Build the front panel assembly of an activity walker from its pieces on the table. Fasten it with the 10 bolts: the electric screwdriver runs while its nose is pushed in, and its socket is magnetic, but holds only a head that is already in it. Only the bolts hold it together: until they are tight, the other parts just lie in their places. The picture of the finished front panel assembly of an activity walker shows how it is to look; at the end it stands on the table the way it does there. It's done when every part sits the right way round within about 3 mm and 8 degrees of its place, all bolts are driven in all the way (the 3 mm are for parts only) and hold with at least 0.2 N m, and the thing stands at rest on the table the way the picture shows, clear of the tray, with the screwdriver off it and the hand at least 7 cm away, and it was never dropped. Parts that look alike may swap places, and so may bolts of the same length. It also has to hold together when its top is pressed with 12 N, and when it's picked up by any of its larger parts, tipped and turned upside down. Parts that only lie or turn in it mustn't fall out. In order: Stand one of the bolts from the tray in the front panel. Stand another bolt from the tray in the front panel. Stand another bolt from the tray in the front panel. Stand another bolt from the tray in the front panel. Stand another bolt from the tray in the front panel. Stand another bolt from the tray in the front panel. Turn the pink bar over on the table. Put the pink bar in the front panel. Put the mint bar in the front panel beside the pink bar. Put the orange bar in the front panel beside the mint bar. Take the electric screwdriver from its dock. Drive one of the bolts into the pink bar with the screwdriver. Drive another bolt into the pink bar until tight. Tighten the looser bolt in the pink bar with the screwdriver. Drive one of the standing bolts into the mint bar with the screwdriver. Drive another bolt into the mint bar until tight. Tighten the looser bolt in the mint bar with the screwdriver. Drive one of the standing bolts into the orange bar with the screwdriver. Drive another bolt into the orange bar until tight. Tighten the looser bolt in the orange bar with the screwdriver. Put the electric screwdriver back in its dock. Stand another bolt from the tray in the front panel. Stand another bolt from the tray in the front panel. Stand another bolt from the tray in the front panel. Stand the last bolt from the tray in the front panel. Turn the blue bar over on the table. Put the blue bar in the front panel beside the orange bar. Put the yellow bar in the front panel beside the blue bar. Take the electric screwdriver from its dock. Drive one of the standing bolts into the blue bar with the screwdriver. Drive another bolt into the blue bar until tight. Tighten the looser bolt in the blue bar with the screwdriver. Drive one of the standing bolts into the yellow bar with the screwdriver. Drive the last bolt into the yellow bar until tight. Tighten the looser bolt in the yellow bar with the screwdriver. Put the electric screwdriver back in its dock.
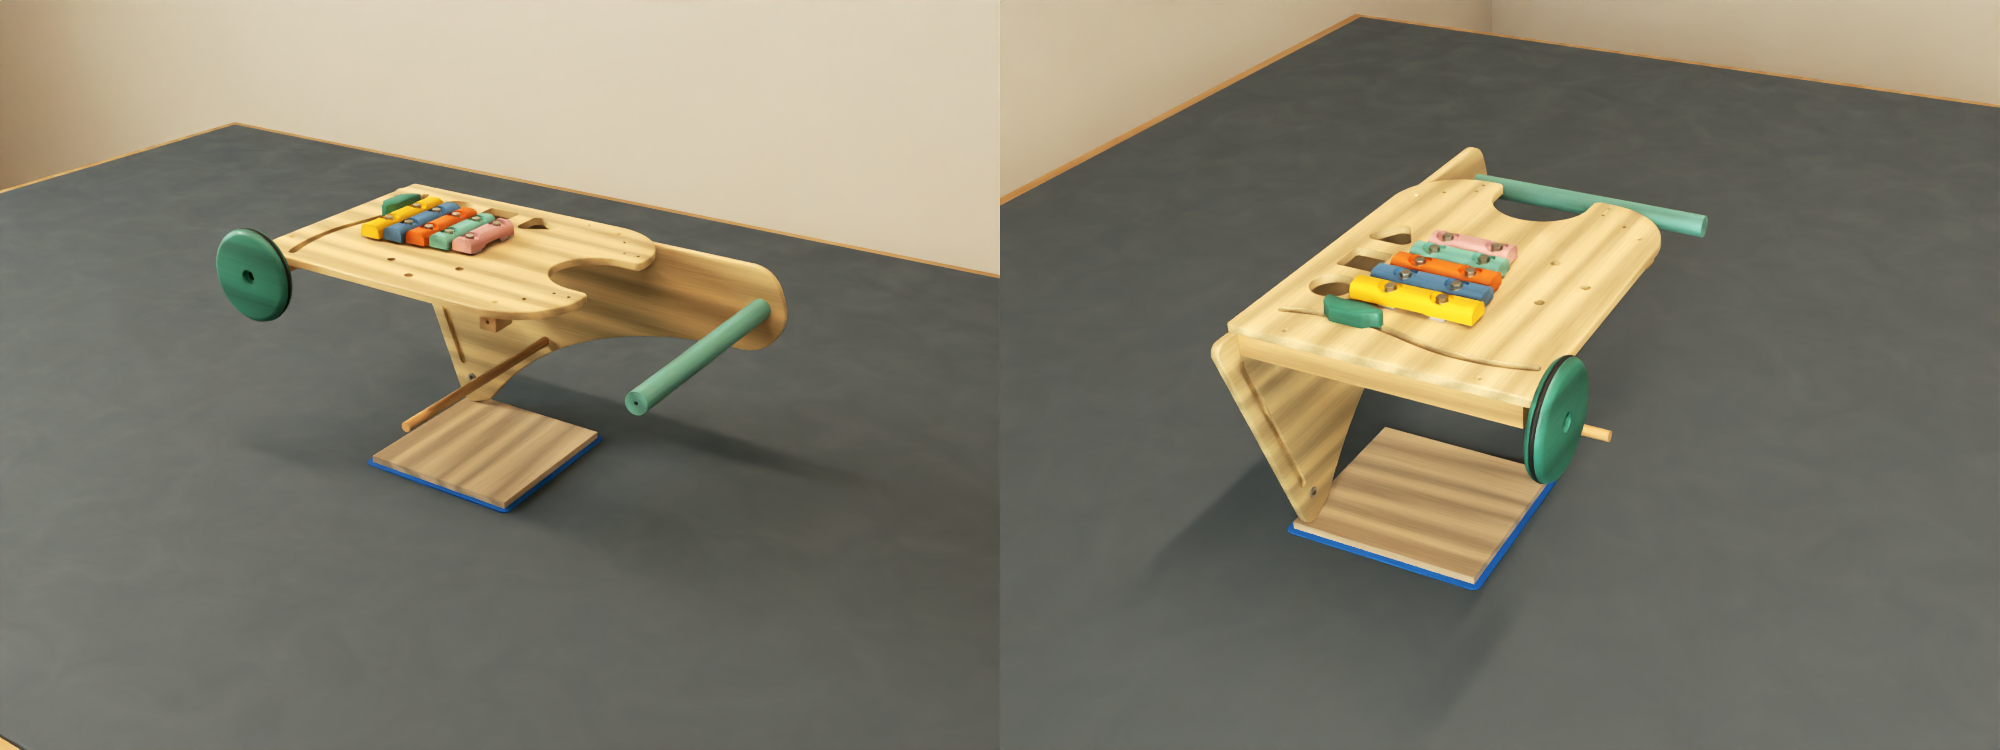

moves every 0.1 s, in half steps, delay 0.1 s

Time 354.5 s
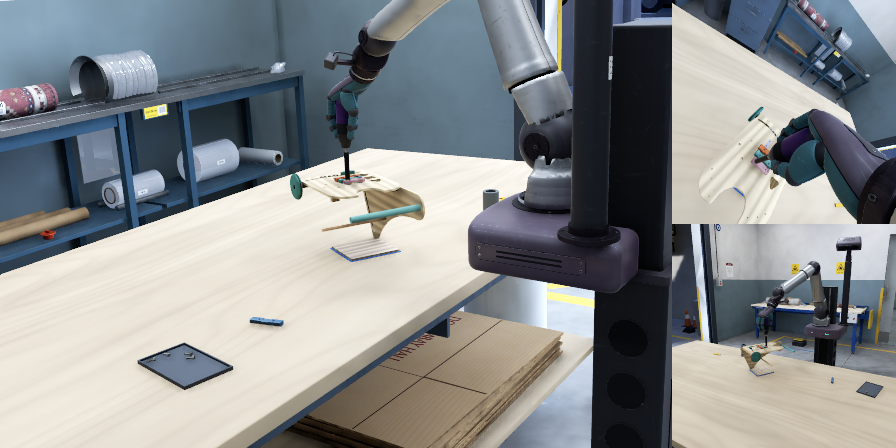C516 R505583714500600500441500581026t515525624i522566625m504566625r488561622l472562609e568492627

R502508499
hold
hold
hold
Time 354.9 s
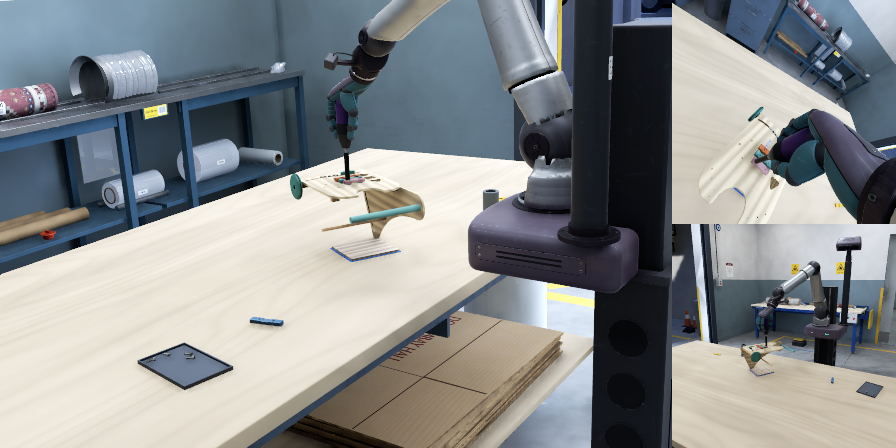C516 R505583714500600500441500581026t515525624i522566625m504566625r488561622l472562609e568492627

hold
hold
hold
hold
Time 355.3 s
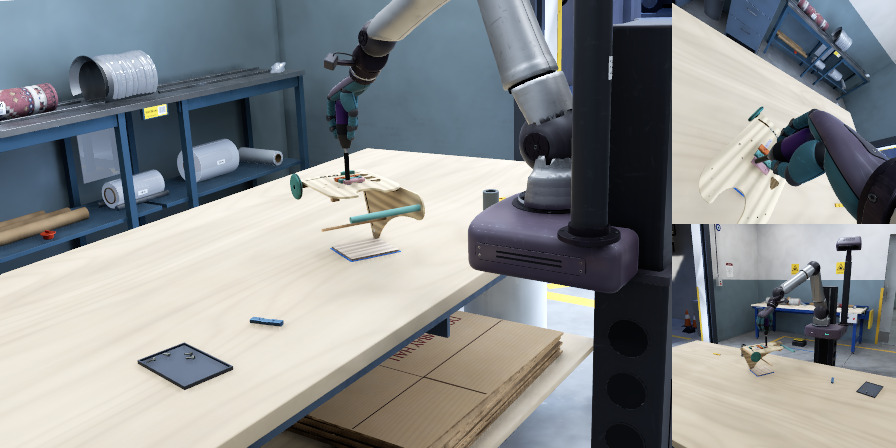C516 R505583714500600500441500581026t515525624i522566625m504566625r488561622l472562609e568492627

hold
hold
hold
hold
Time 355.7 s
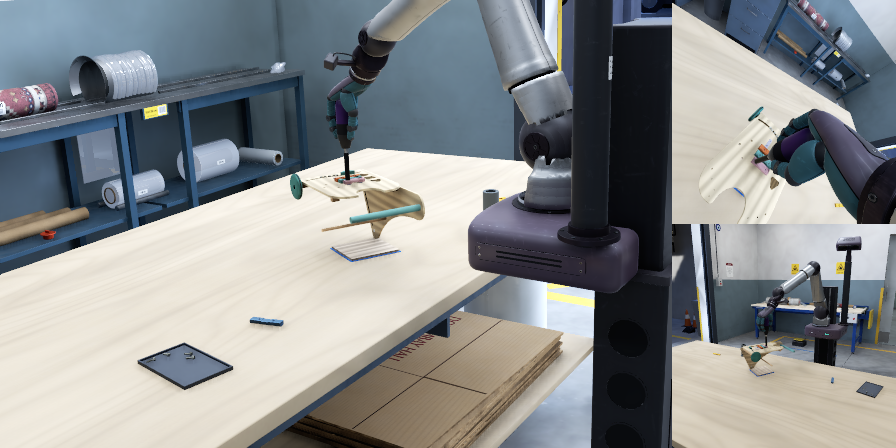C516 R505584714500600500441500581026t515525624i522566625m504566625r488561622l472562609e568492627

hold
hold
hold
hold
